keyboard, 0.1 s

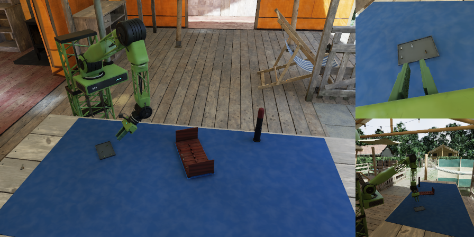R -404 1029 1331, -70 63 -34, -43 1 90, 24. Base. Camera 1097, -2 56 83, 100 3 0

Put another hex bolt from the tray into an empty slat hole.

> a16 f8 w4 k1 j2 x1
